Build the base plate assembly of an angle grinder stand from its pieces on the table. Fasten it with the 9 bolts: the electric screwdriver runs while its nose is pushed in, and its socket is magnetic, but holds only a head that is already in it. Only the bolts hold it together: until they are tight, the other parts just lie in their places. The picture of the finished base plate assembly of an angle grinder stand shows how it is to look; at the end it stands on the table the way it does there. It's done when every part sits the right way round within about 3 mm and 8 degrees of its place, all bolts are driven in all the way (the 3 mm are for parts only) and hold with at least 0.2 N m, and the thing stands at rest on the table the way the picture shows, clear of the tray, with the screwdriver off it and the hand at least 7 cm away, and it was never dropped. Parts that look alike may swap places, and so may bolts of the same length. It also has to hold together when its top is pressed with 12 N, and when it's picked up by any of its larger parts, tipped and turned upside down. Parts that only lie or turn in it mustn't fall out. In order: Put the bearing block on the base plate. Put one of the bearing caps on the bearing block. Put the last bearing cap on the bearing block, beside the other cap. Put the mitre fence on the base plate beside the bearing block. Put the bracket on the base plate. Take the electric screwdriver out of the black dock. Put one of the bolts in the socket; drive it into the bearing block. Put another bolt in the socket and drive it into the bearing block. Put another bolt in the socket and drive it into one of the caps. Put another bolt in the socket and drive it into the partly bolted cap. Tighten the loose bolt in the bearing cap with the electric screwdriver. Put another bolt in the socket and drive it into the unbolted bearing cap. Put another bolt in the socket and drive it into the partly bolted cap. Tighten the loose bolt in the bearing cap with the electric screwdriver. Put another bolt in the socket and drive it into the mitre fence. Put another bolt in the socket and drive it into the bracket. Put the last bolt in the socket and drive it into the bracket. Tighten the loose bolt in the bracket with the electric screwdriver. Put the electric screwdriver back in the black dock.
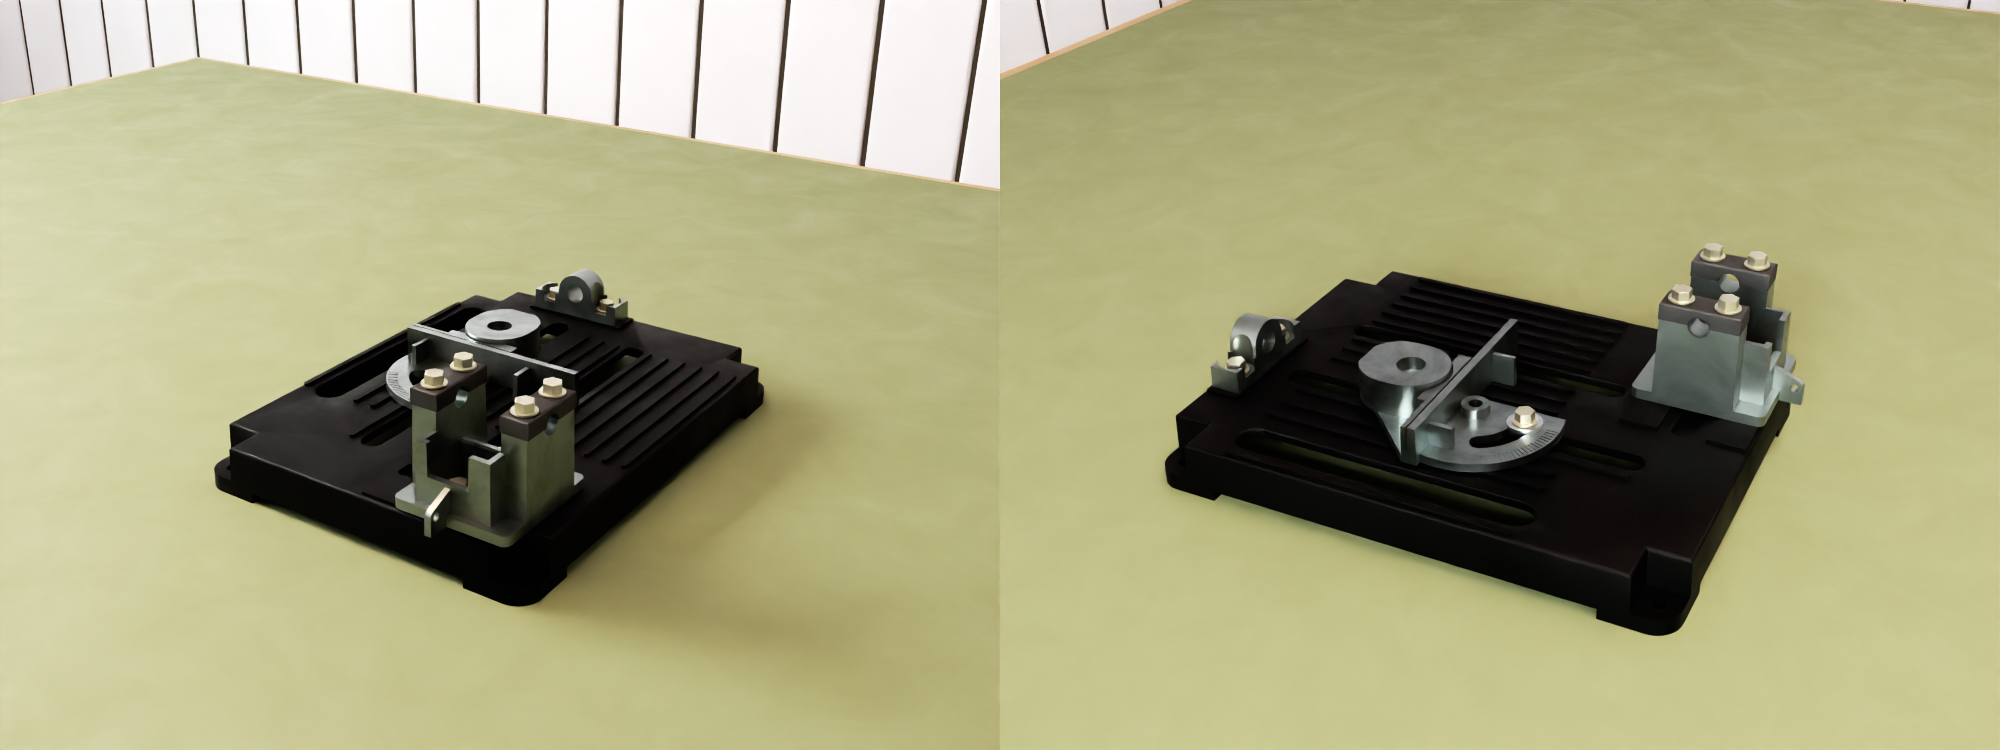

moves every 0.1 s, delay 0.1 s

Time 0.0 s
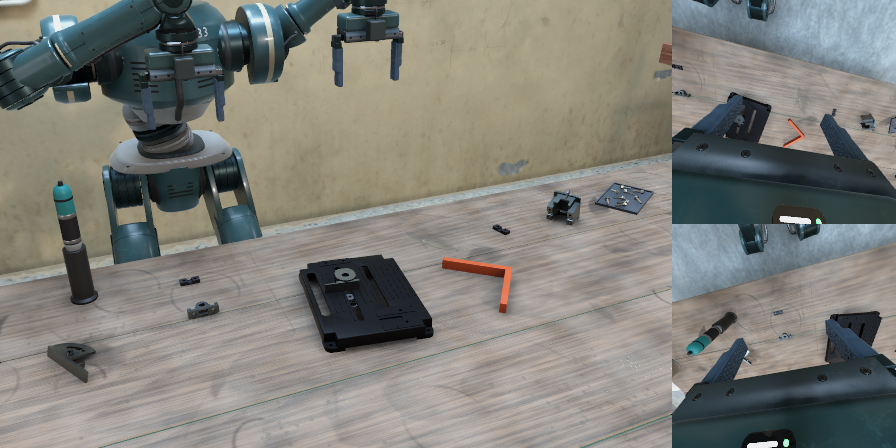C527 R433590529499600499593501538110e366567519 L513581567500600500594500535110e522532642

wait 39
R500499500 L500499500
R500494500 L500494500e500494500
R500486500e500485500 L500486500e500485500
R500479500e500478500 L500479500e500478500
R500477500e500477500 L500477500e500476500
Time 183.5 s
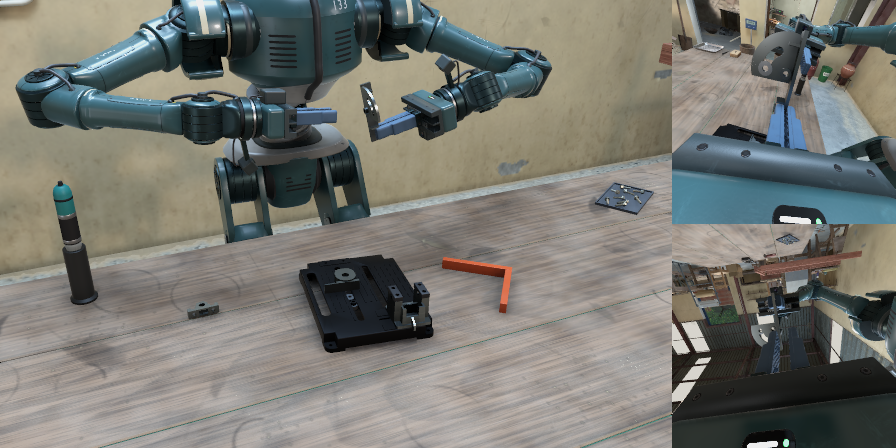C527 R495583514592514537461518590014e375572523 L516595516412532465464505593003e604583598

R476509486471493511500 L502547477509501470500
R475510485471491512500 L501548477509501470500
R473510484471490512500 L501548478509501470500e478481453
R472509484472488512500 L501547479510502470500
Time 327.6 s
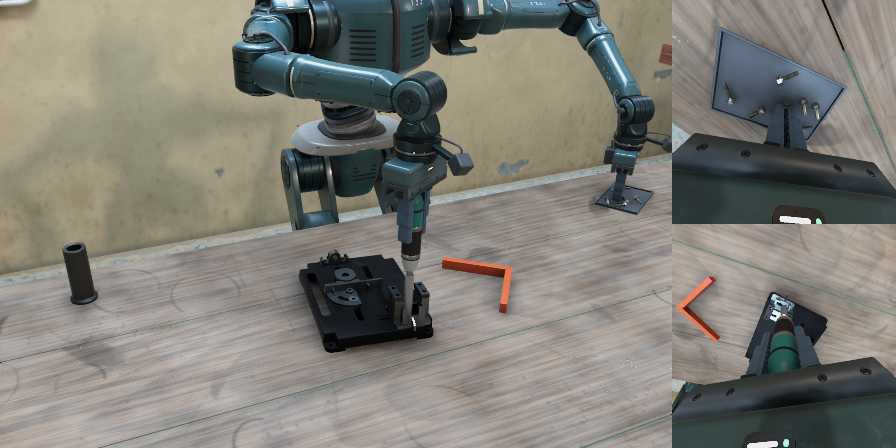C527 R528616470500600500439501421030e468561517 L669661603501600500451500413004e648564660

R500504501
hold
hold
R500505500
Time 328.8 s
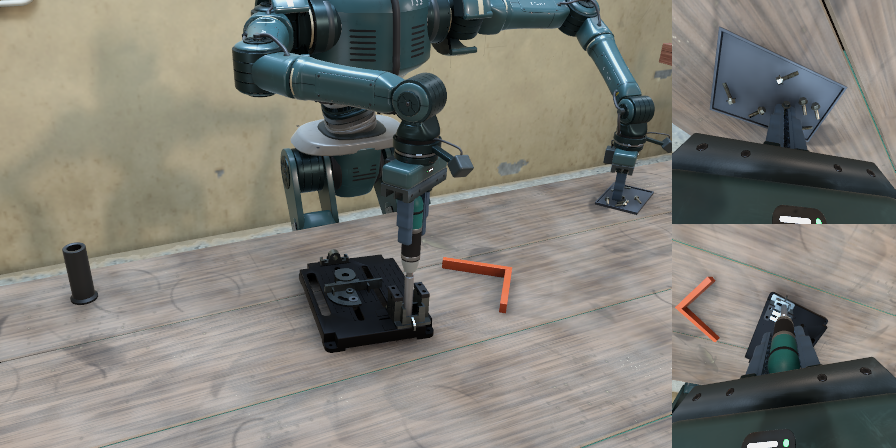C527 R528617470500600500439501421030e468562517 L669661603501600500451501413004e648564660

R501505500
R501506500
hold
hold
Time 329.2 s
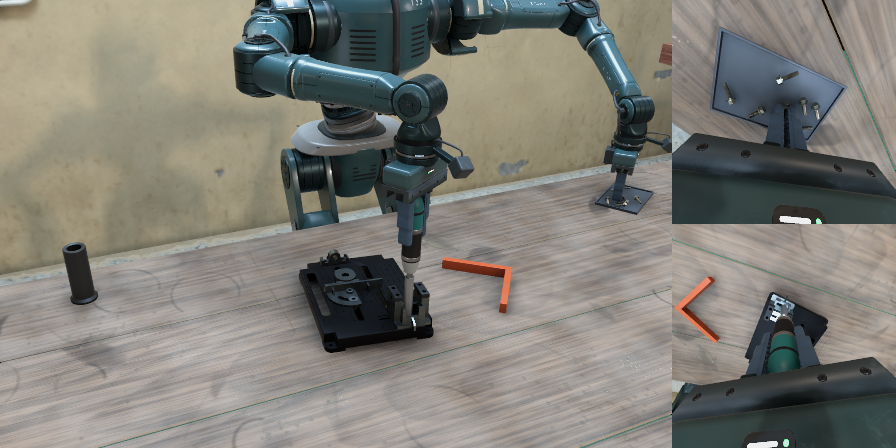C527 R528617470500600500439500421030e468562517 L669661603501600500451501413004e648564660

R500505500
hold
R500505500
hold
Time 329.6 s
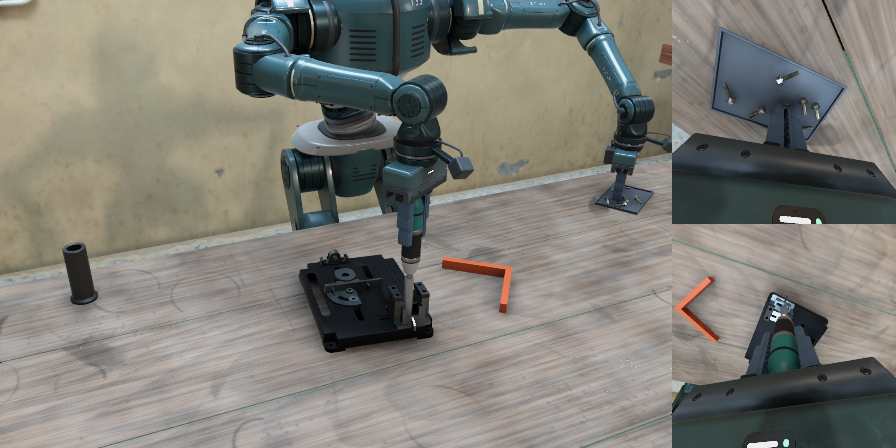C527 R528618470500600501439501421030e468562517 L669661603501600500451501413004e648564660

R500505501
hold
hold
R500505500
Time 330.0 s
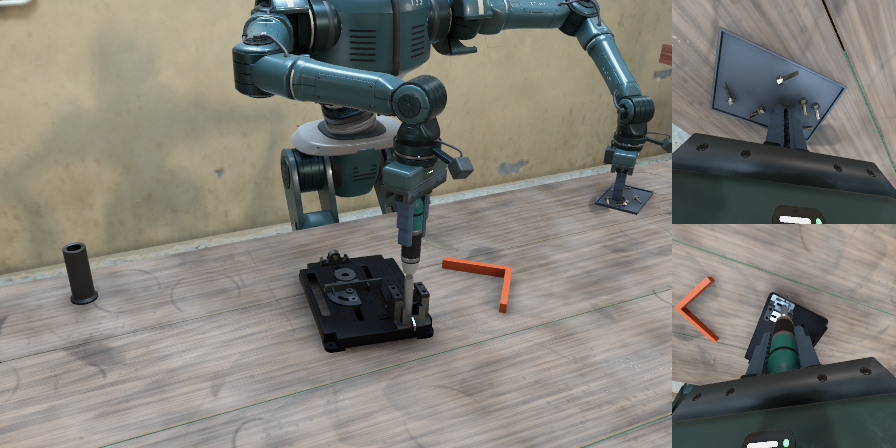C527 R528618471500600500439500421030e468562517 L669661603501600500451501413004e648564660

hold
hold
hold
hold
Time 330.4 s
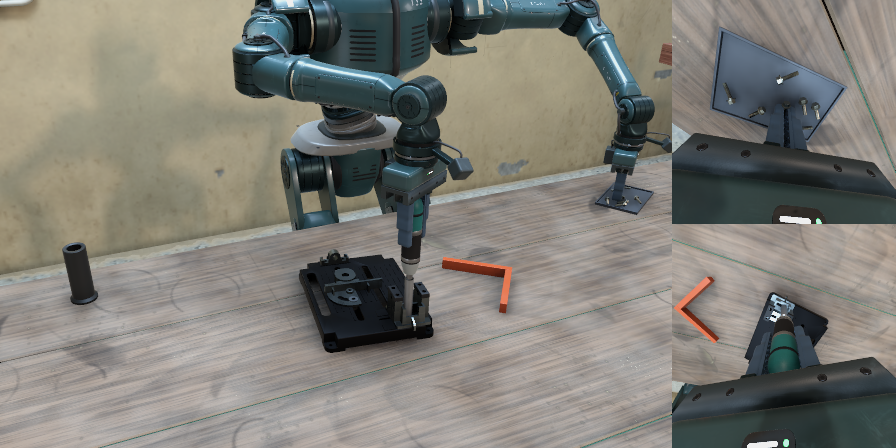C527 R528618470500600500439500421030e468562517 L669661603501600500451501413004e648564660

hold
hold
hold
hold
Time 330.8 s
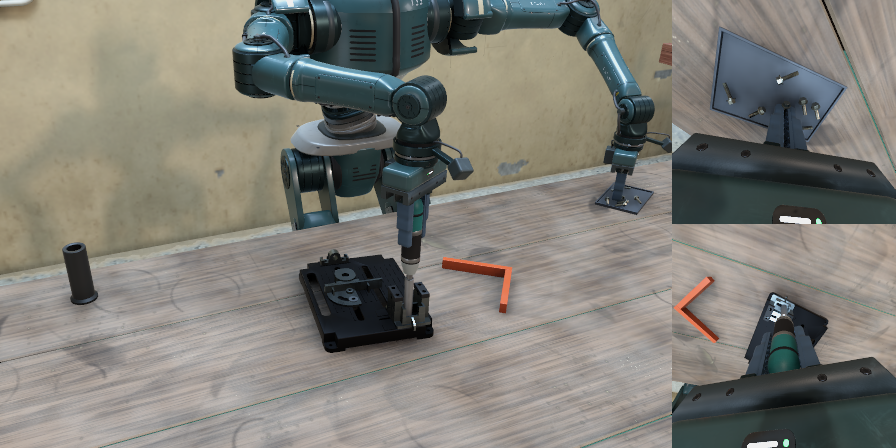C527 R528618470500600500439500421030e468562517 L669661603501600500451501413004e648564660

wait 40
R500503500 L500499500
R500502500 L499496500
R500498500 L495489496499502501500
R500494501 L488483491498504502500
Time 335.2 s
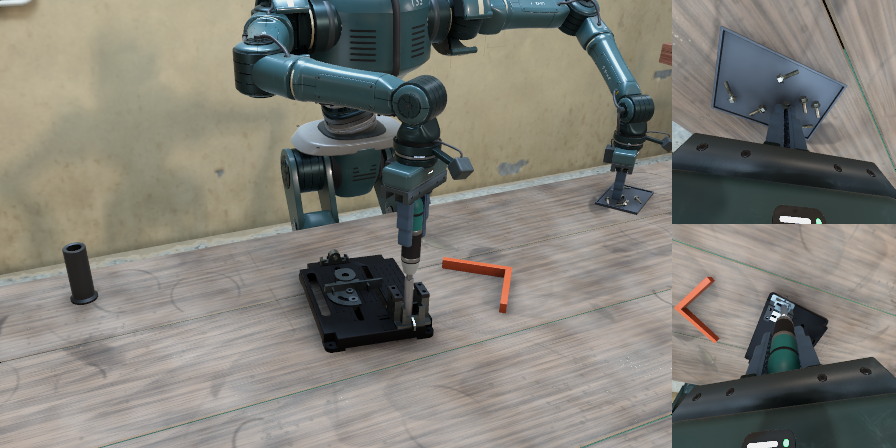C527 R528617470500600501439501421030e468562517 L668659603500600500450500413004e648564661

R500486501 L477482484495509505500
R500475501 L468483480492515508500
R501466502 L462485476488521510500
R503463505 L459487473486525511500
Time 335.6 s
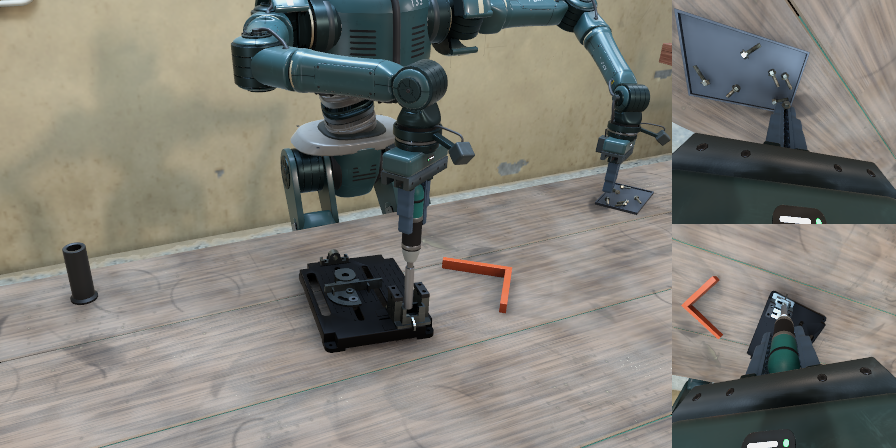C527 R528609471500600501439501421030e468558517 L656652595489599490434486426004e647562664

R507460510 L456489471484527511500
R510460517 L454490470482526511500
R514464525 L453491470481524509500
R518469532 L452492469480523508500
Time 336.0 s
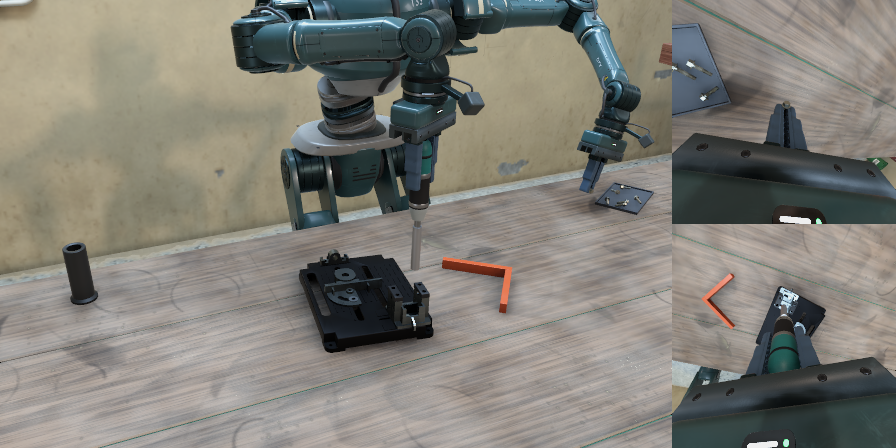C527 R532593478501600501439501421030e469551517 L637648582468591474417460462004e648563662

R520476537 L452492469479522507500
R522480539 L453491470479521506500
R522485541 L453491470478520505500
R523488542 L454492469477519504500
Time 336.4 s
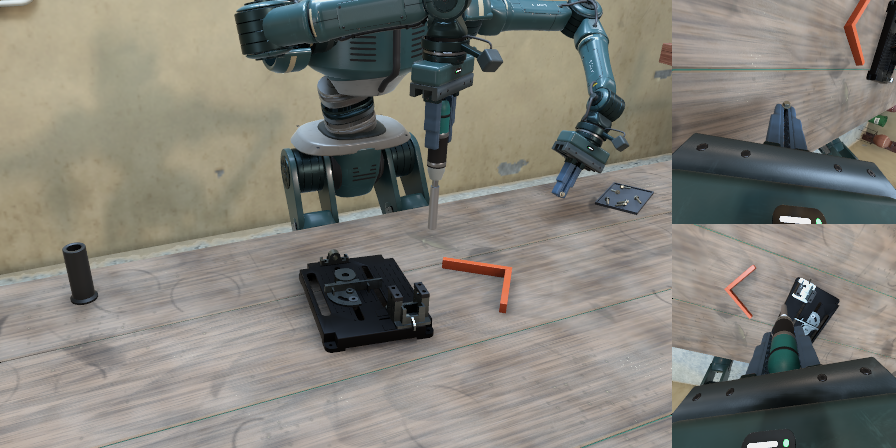C527 R541584494500600500439501421030e472546518 L617645568450578461415447503004e649567656

R523493543 L454493470476518503500e503512478
R523497544 L453493471475517502500
R523501544 L453493471474515502500
R523505544 L453493470472514502500
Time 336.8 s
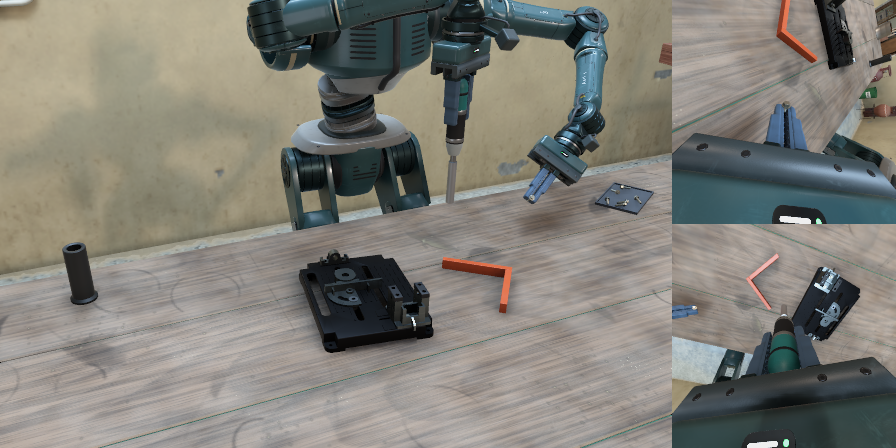C527 R550583510500600500439500421030e476544519 L599642557438562452421451538004e650571649

R523509543 L454492470471513501500
R522512541 L454492470470513500500e491538478
R518514535 L456493472469511499500
R514514528 L460494474469509499500
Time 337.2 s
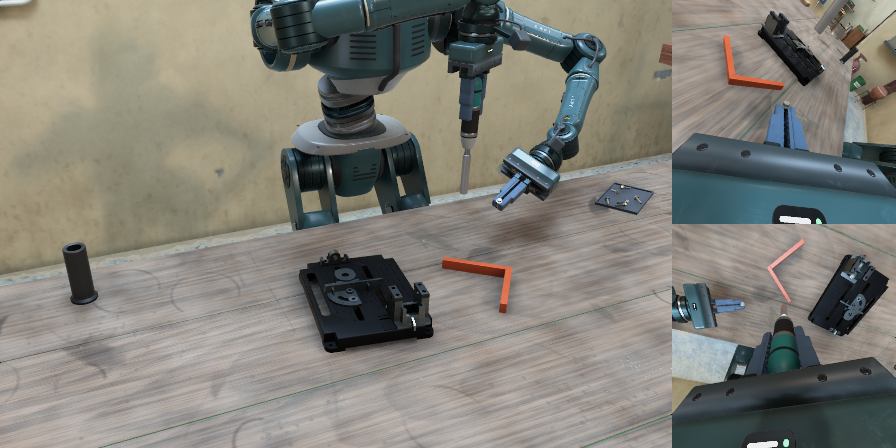C527 R560588529500600501439501421030e487546520 L577638543426535443434477571004e646590637

R509511520 L466494478474506500500
R505507512 L472495482480504500500
R502504505 L480497487487502499500
L487498491493501499500
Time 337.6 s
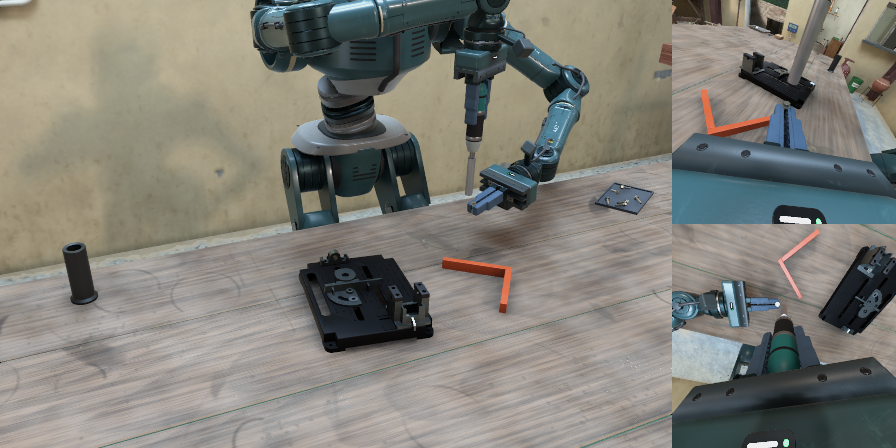C527 R563591535501600501439501421030e490547521 L566636535422518440439499579004e639603634

L494499496
L498499499
L500500500
hold
hold
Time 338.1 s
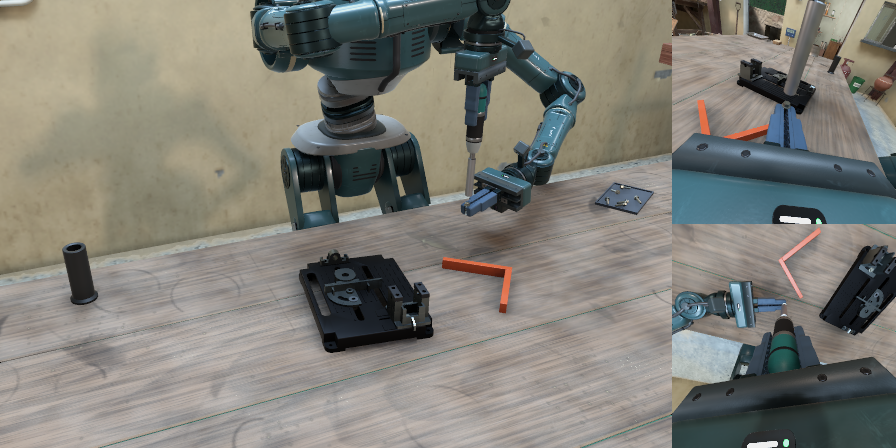C527 R563592535501600501439501421030e490548521 L563636534422517440439502579004e636606632

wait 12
R499501500
R499503500
R499506500
R499508500
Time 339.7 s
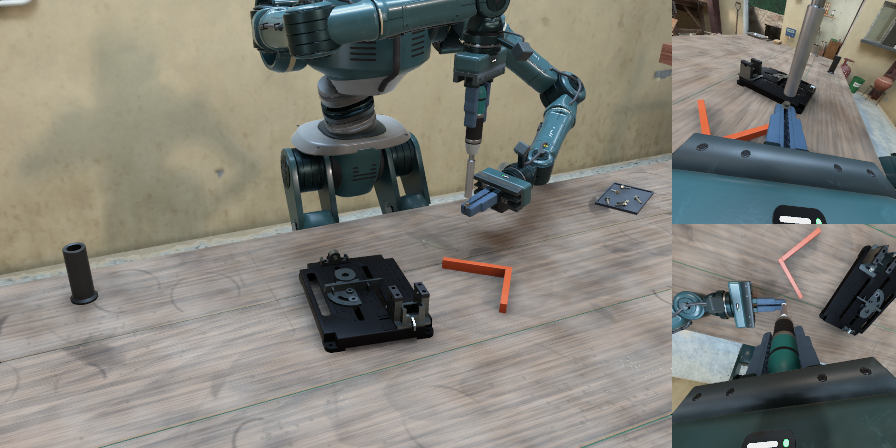C527 R563593535501600501439501421030e490548521 L563636534422517440439502579004e636606632

R500508500
R500507500
R500507501
R500507500
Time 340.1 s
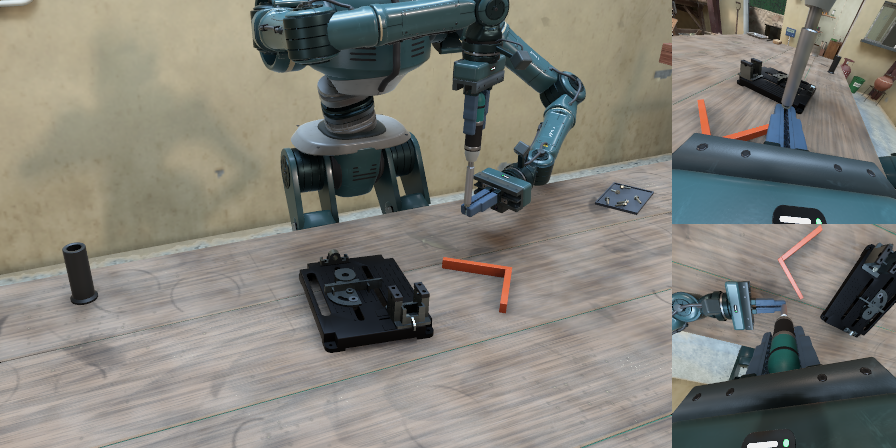C527 R563596535501600501439501421030e489550520 L563636534422517440439502579004e636606632

R500507500
hold
hold
L499496500
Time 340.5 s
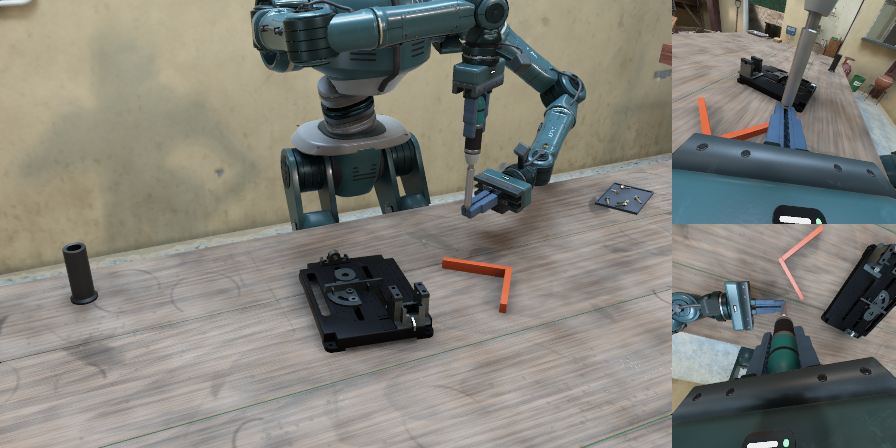C527 R563598535501600500439501421030e489550520 L564636534422517440440502580004e637606632

hold
R500501500
R500500501
R500498501
hold
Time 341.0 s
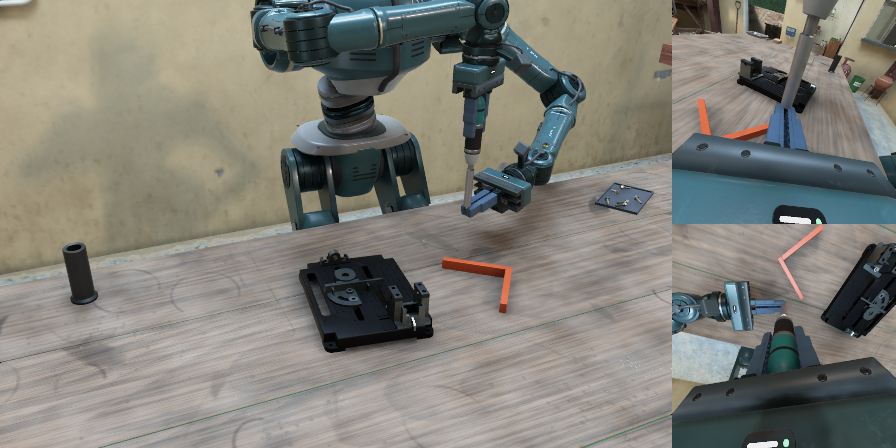C527 R563597535501600501439501421030e489550520 L563636534422517440439502580004e637606632

hold
R500500500
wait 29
L500500500500500500514
L500500500500500500506
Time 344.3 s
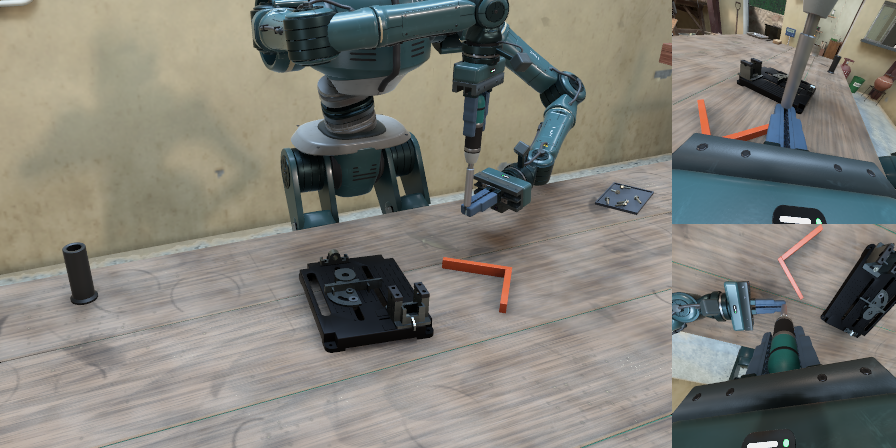C527 R563597535501600501439501421030e489550520 L563636534422517440439502580004e637606632

hold
hold
L501499501
R499497500 L505499503
